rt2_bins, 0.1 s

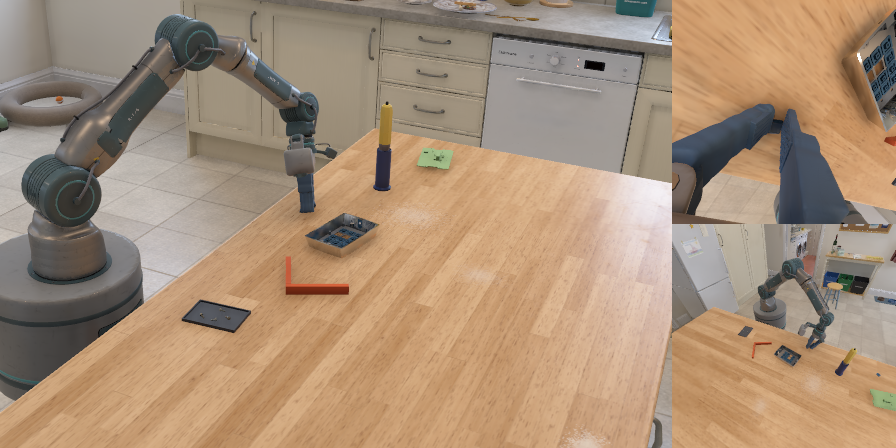R 336 518 14, 25 -26 -93, 32 -89 33, 14. Base. Camera 1196 -1203 914, -37 82 -44, 90 43 3

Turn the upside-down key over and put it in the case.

0 128 128 130 128 128 128 220 128 128 128
